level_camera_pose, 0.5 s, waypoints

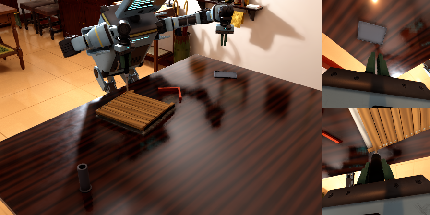R -199 709 1705, 0 100 -1, -68 -1 -74, 29. L 400 710 2052, 0 100 0, -99 0 13, 8. Base. Camera 920, 0 50 87, 100 0 0
R450677676500600499432499426029 L600677763500600500401500513008 B500500500

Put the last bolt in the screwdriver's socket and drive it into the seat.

R450678676500600499433499426000 L600677763500600500401500513009
